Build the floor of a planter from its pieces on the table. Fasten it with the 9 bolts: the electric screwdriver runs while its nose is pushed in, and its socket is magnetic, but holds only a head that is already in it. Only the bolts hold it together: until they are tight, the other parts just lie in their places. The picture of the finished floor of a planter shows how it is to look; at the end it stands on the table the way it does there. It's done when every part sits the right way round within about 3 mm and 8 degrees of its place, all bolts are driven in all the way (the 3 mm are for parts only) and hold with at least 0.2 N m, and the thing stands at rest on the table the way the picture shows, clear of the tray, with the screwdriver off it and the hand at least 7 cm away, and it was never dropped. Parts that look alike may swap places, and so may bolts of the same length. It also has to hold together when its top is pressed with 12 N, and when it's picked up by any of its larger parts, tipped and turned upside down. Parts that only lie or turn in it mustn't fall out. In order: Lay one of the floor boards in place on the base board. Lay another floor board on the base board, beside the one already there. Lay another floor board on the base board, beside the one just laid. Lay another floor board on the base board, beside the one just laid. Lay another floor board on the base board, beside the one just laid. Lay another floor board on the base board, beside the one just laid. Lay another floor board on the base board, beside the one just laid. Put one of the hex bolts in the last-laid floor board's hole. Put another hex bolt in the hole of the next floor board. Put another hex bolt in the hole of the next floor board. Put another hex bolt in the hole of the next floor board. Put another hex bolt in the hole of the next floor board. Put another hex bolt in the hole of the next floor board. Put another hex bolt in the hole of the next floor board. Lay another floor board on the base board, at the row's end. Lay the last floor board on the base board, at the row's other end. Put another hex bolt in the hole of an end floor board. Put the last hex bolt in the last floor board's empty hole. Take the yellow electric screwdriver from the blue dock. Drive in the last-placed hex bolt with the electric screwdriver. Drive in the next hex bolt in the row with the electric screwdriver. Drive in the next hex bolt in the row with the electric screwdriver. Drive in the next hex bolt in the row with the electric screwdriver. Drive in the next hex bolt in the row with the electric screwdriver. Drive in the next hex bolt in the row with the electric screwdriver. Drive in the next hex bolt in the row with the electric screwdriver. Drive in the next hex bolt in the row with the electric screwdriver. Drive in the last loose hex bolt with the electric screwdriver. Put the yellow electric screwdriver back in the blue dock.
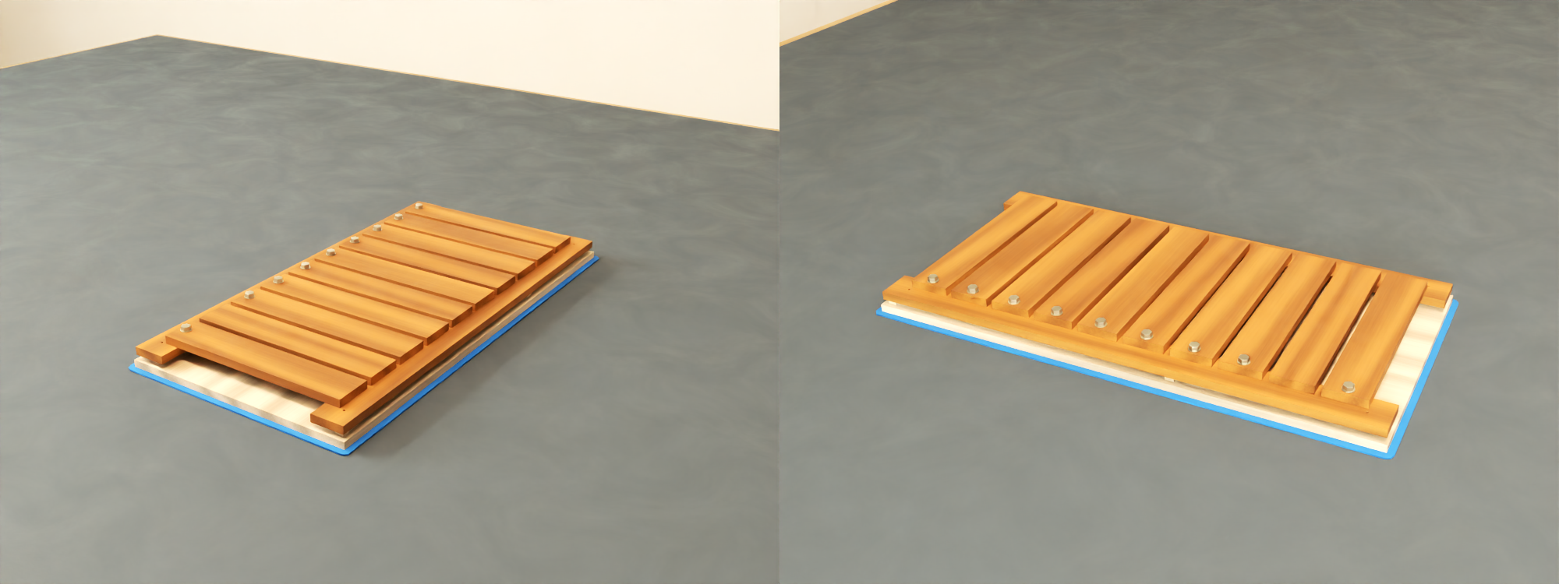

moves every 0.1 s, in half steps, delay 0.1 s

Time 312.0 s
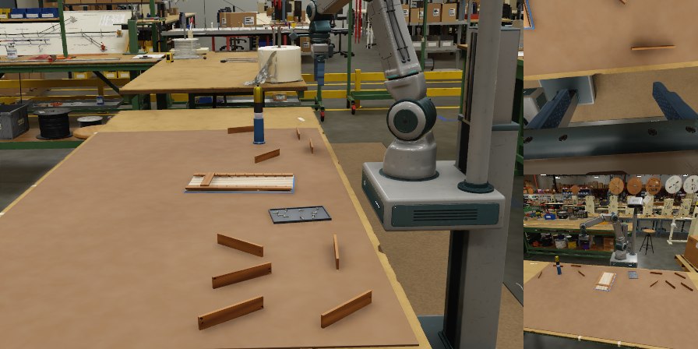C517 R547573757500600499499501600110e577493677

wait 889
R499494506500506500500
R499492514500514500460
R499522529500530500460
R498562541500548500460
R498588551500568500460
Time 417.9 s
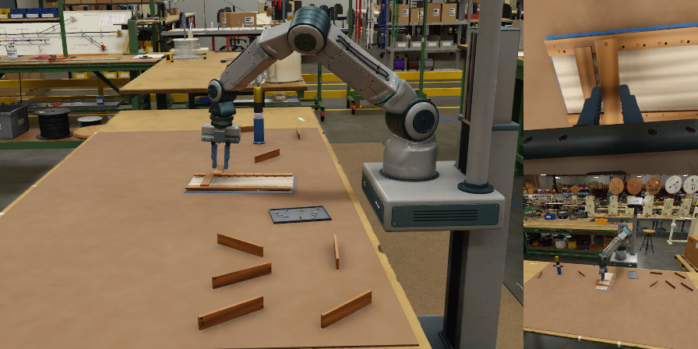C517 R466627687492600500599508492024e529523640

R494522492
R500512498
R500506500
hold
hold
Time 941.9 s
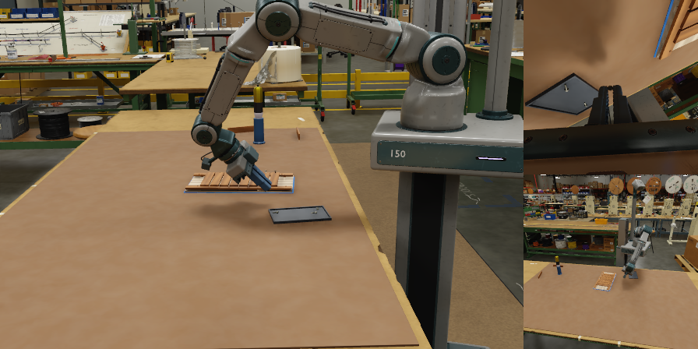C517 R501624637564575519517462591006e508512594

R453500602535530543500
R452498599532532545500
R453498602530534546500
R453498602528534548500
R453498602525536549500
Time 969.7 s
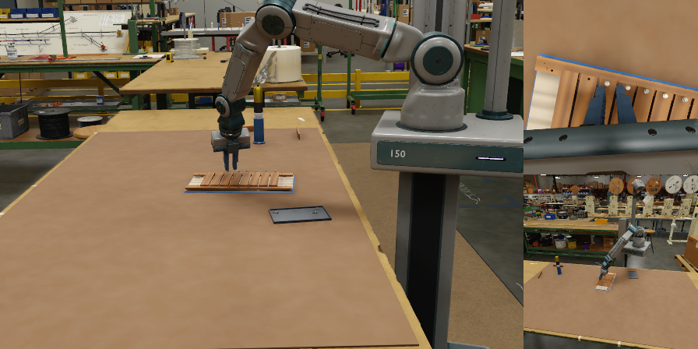C517 R475628697496593536597495525018e510512624

R569494420485446443500
R575498417484440439500
R575498417484438437500
R571496418487436435500
R570498420491434436500
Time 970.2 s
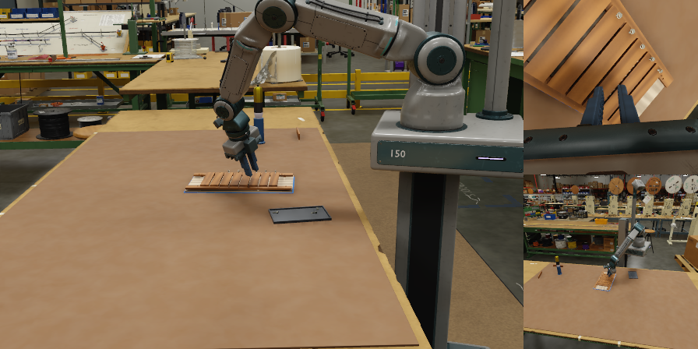C517 R493627676528591531559458569018e510508612

R570498424492432438500
R570498424492430440500
R568496424493428443500
R565496425495428445500
R563494427496426448500
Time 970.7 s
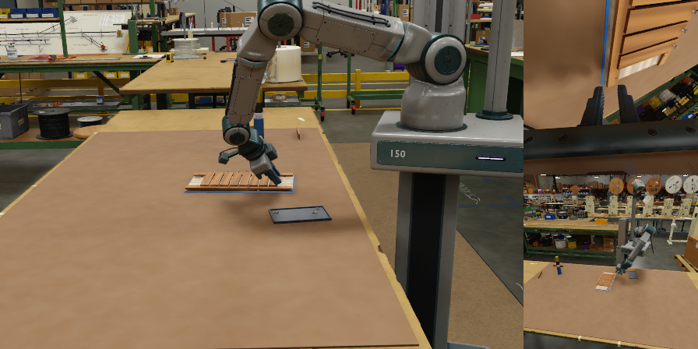C517 R511626656546572551480452586018e510510588

R560494428498424450500
R556496427497424452500
R555498425497422454500
R553500426496422458500
R552500428497424462500
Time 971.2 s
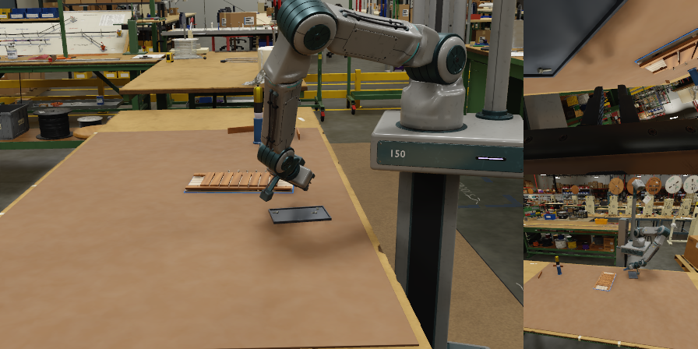C517 R526625637528556578414479547018e521515554

R544504435497430468500
R530518452497448477500
R515530471497468485500
R505528489498486493500
R501520496
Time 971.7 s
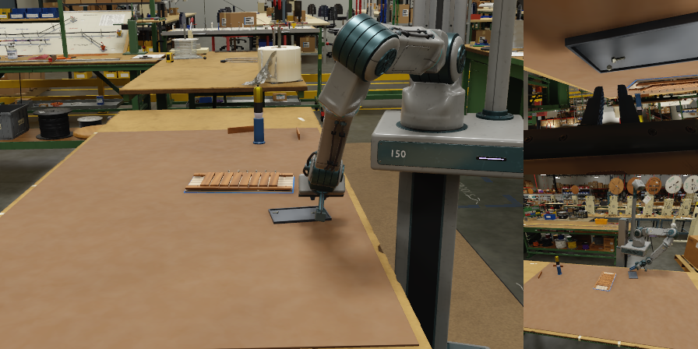C517 R535630624501555584400500501018e545525526

R499510498500500500500
R498506500
hold
hold
hold
hold
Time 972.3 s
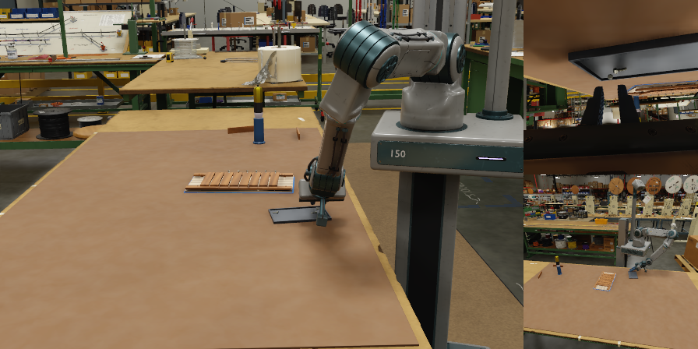C517 R535632624501555584400500501018e546528525

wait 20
R500502500500500500493
R500508502500498500500
R500514502
R498514501500498500500
R498514501
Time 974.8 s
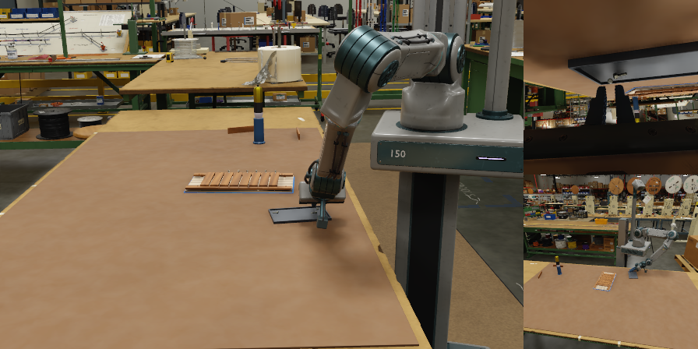C517 R534634624500555584400500500011e546530524

R500510500
R500508500
hold
hold
hold
hold
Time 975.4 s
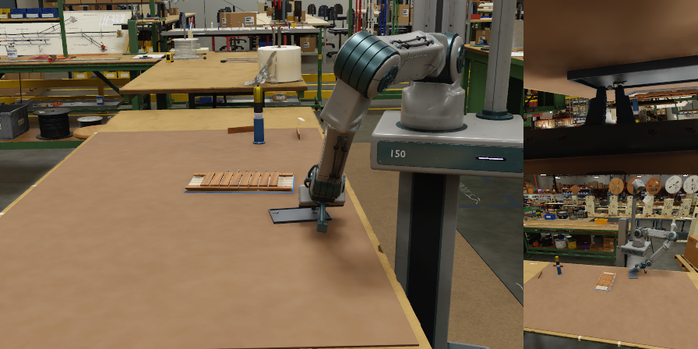C517 R534635625500555584400500500011e546532524

hold
hold
hold
hold
hold
hold
hold
hold
hold
R500502500500500500489
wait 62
R500492500
R500474500
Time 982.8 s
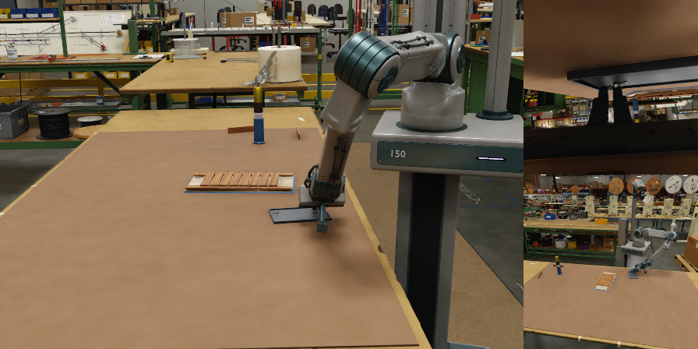C517 R534635625500555584400500500006e546533524

R494452507499506506500
R482438514496518518500
R463448526492536533500
R446476538488554549500
R433496548487566556500
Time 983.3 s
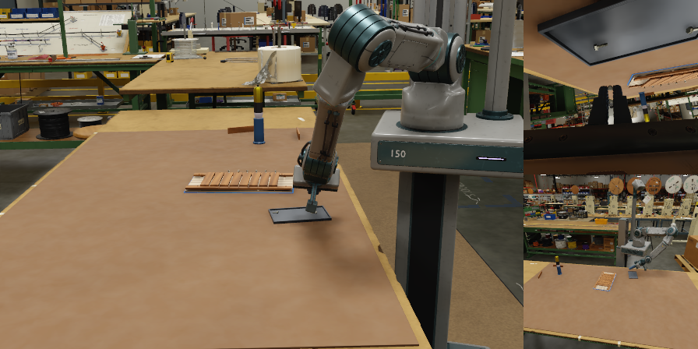C517 R530624627504558581402488513006e542519529

R429500555488570561500
R428500559488570561500
R425500562490570559500
R423502564490572557500
R421504565492572558500
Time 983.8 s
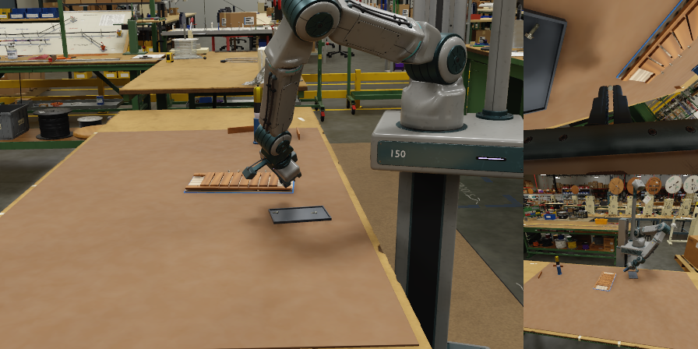C517 R512624641516572567446449567006e522508557

R422502568493570556500
R425500573493568554500
R430498576494566552500
R434498579494566550500
R436498579495564548500
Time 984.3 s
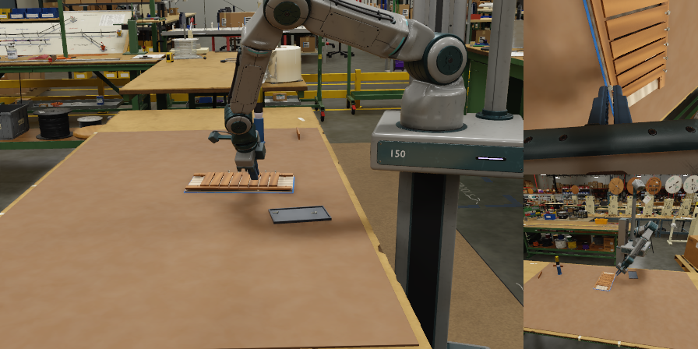C517 R491624660515585551524447581006e512504586

R437500584495562548500
R440502588495560546500
R443502593495560546500
R445502592495558546500
R450500589496554544500
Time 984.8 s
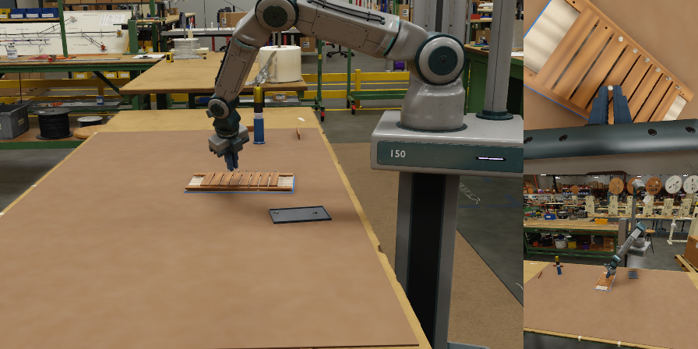C517 R475624683504591541582474551006e509507610

R460508575496544536500
R473526551496530524500
R485534527499516514500
R496528509
R500514502
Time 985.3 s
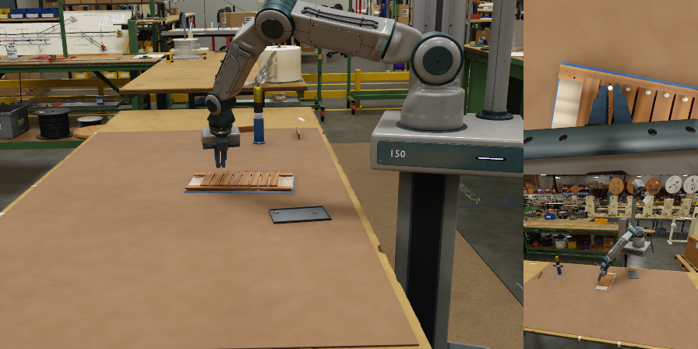C517 R466628700493592538598500519006e510515625

R500506500
hold
hold
hold
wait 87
R500504500496500499500
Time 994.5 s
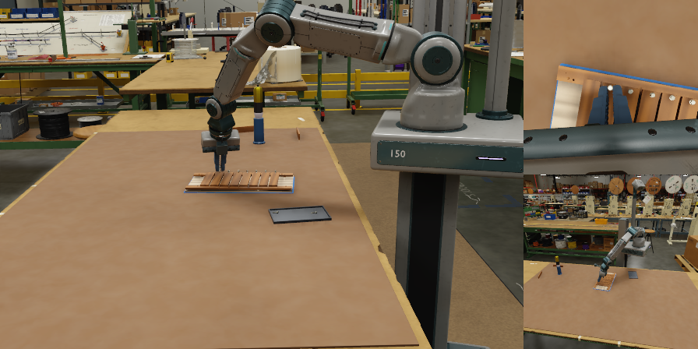C517 R465630700492592538598501519006e509517626

R500506498492500498500
R502506500492500498500
R500504500
R500502498498500500500
R500502498
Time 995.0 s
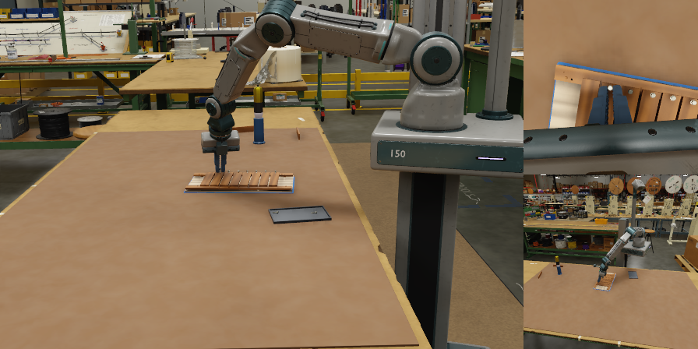C517 R465631700493594534598501519006e510517628

hold
R501502502
hold
hold
hold
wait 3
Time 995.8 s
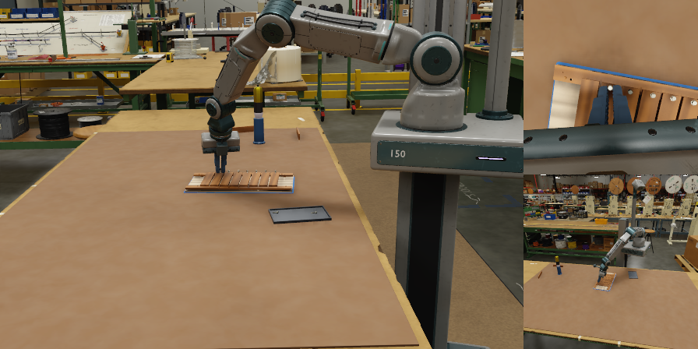C517 R466632700493594534598500519006e510518629

hold
R500502500
hold
R500502500
hold
R500502500
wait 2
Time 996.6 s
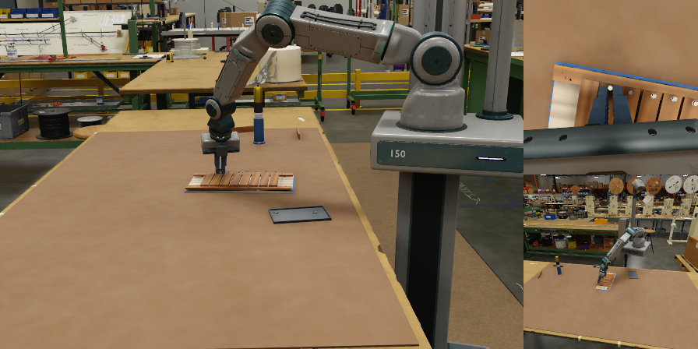C517 R466632700493594534598500519006e510518629

hold
hold
hold
hold
hold
hold
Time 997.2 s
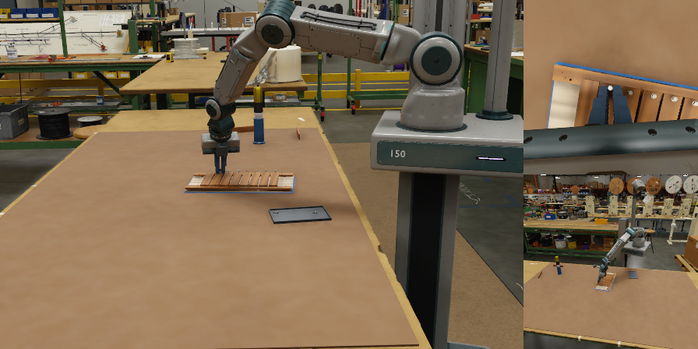C517 R466632700493594534598500519006e510518629

hold
hold
hold
R500500498500500500515
R500500498500500500506
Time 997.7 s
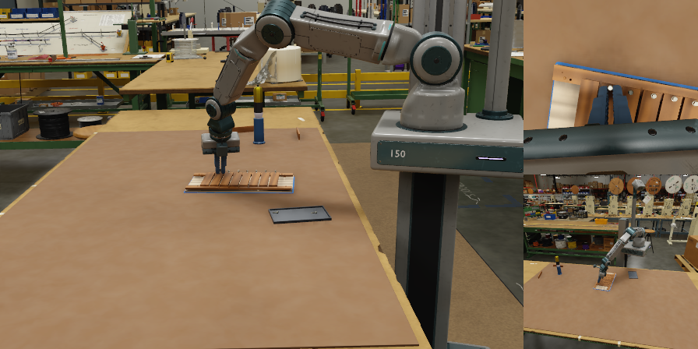C517 R466632700493594534598500519006e510518629

hold
hold
hold
hold
hold
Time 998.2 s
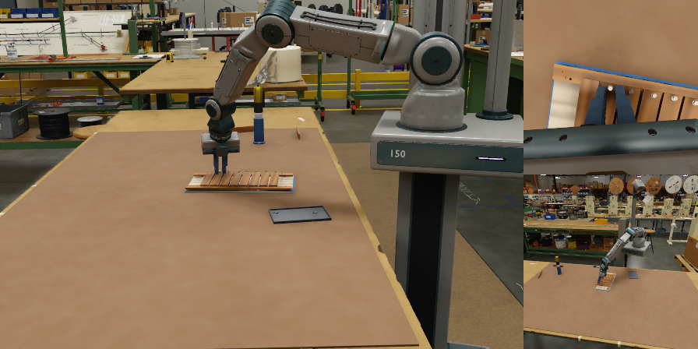C517 R466632700493594534598501519012e510518629

hold
hold
hold
hold
hold
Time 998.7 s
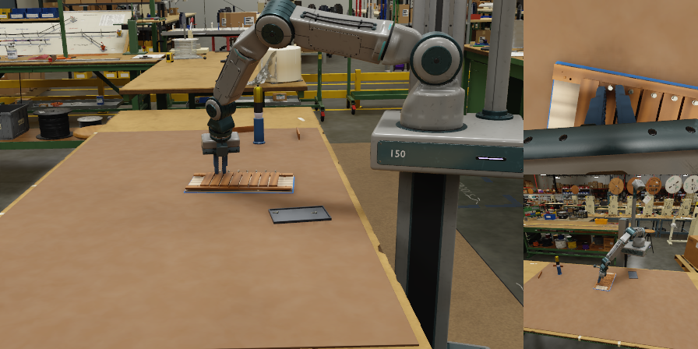C517 R466632700493594534598500519012e510518629

hold
hold
hold
hold
hold
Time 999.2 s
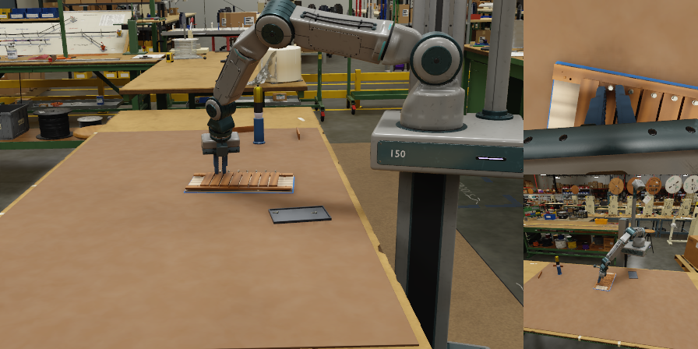C517 R466632700493594534598500519012e510518629

hold
hold
hold
hold
hold
hold
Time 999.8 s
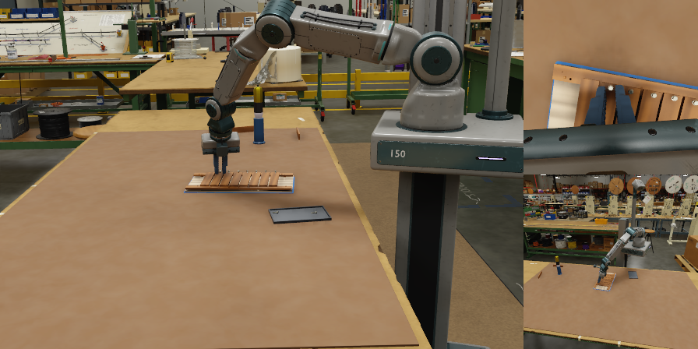C517 R466632700493594534598500519012e510518629

hold
hold
hold
hold
hold
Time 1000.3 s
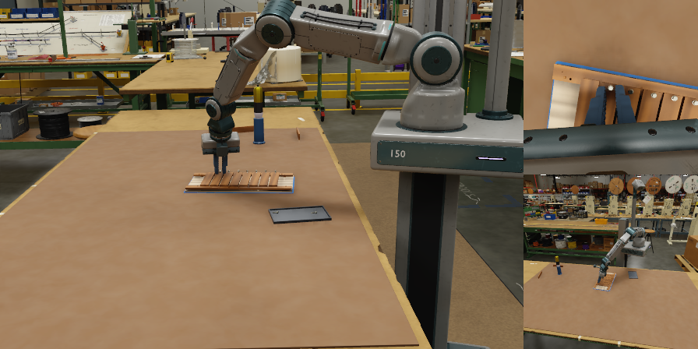C517 R466632700493594534598500519012e510518629

hold
hold
hold
hold
hold
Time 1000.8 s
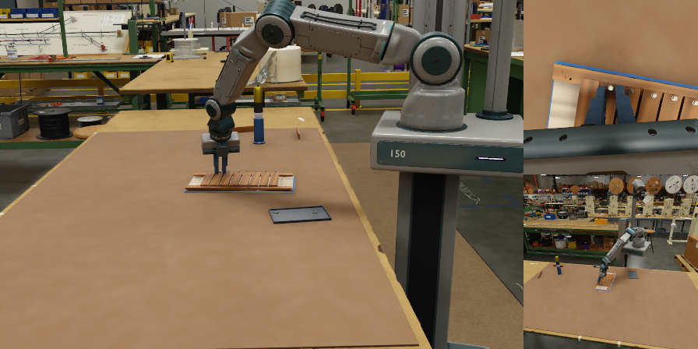C517 R466632700493594534598500519012e510518629

hold
hold
hold
hold
hold
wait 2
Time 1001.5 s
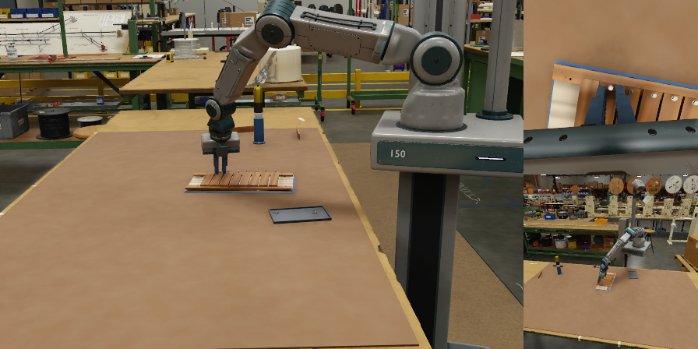C517 R466632700493594534598500519012e510518629

hold
hold
hold
hold
hold
hold
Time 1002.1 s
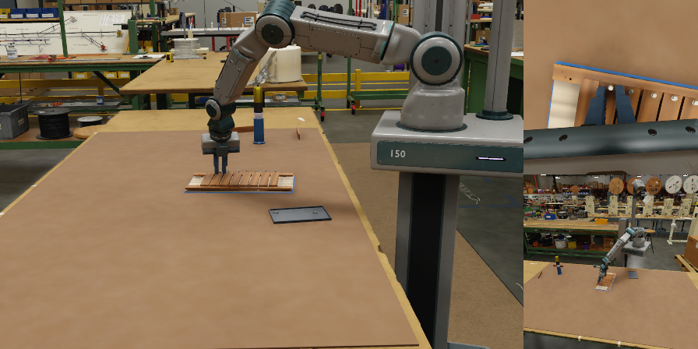C517 R466632700493594534598500519012e510518629

hold
hold
hold
hold
hold
hold
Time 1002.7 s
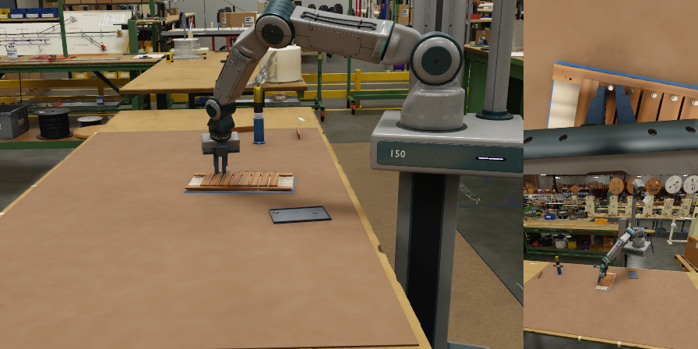C517 R466632700493594534598500519012e510518629

hold
hold
hold
hold
hold
hold
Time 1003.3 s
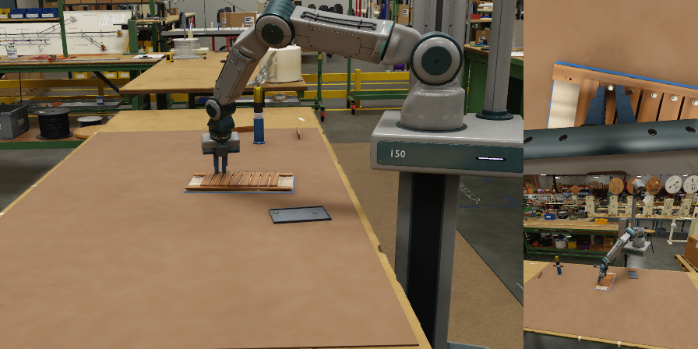C517 R466632700493594534598500519012e510518629

hold
hold
hold
hold
hold
hold
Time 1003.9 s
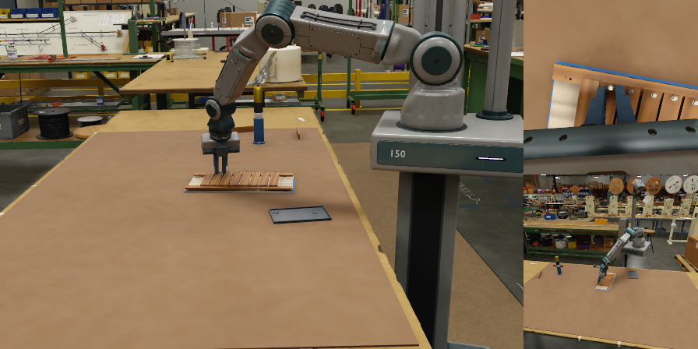C517 R466632700493594534598500519012e510518629

hold
hold
R500496500
R500480500
R502462499498500500500
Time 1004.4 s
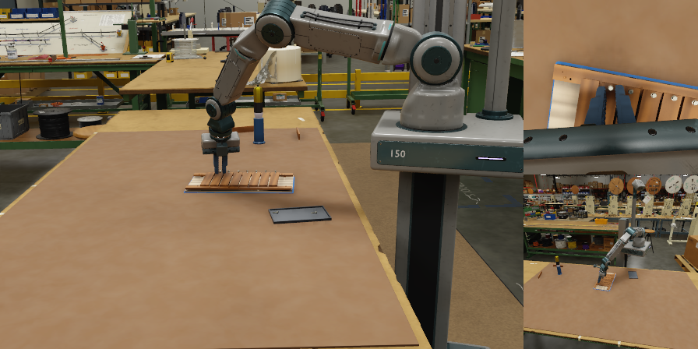C517 R466632700493594534598500519012e510518629

R515446489494498499500
R532438477491494496503
R551436467487492495500
R562438457485488494500
R566438454483486494500
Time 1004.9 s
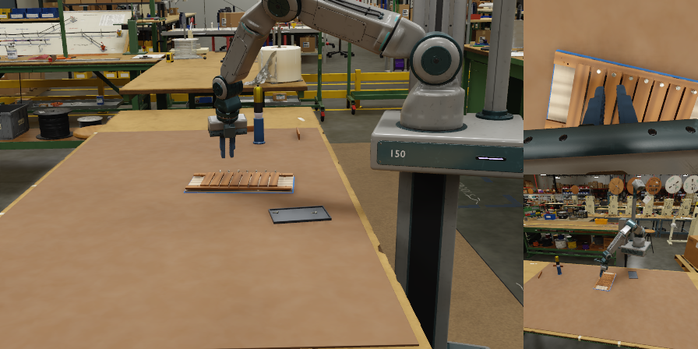C517 R473617695494596526597499523015e515503628

R567436452483482494500
R567436452483480494500
R565436450485478494500
R565434450485476494500
R567434452486474497500
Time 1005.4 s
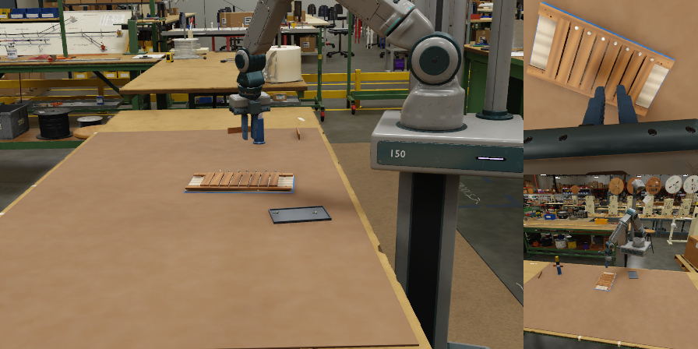C517 R491601682495599512592499540015e529479629

R568434455488472497500
R568436455491470496500
R566436456491468496500
R564436458493468496500
R560440463495468497500
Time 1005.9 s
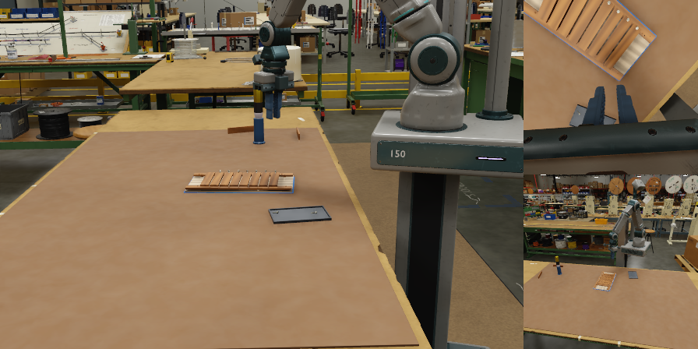C517 R508583670496600502578502563015e548461626

R554446464497470495500
R544458471499476496500
R534468479499482496500
R522480487499488498500
R510488492499492498500
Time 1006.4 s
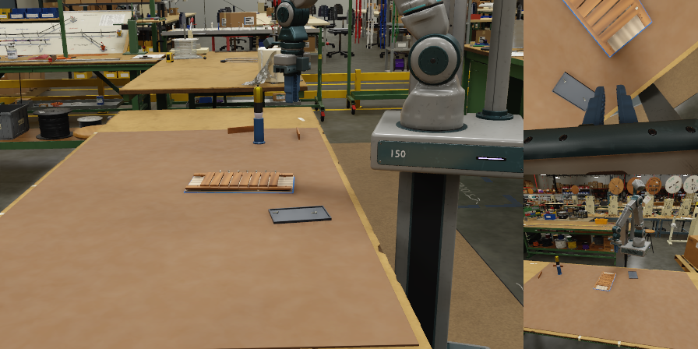C517 R520572663498600500562501579015e564451620

R505494497
hold
hold
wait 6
B500500502
R497498495500498500500 B500500511
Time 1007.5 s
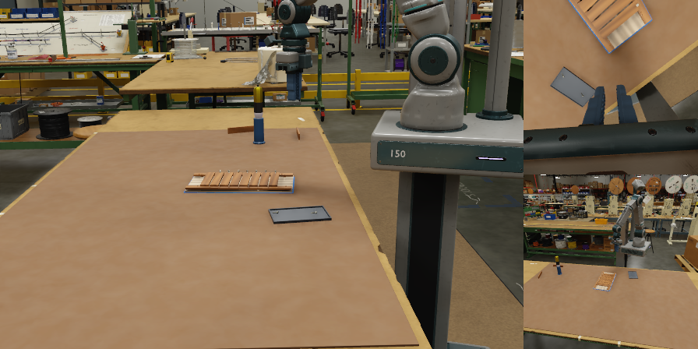C517 R521571662499600500560501580015e566450619

R492498484500494500500 B500500527
R485500470500490500500 B500500546
R481500458500486500500 B500500560
R484500457500486500500 B500500567
R491500467500490500500 B500500568
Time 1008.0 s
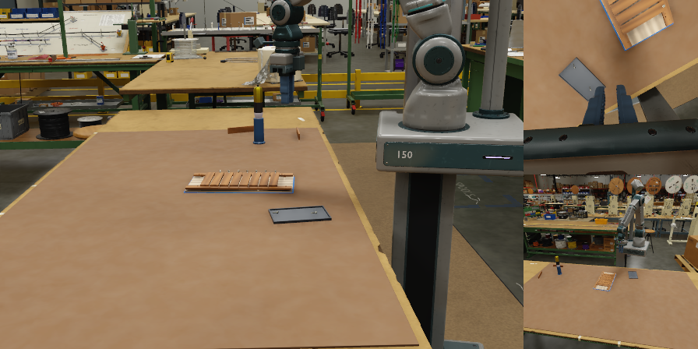C517 R514571647499600499545501589015e567450613

R498500483 B500500563
R500500502 B500500553
R502500517500504500500 B500500538
R502500533500510500500 B500500520
R504500544500514500500 B498500506
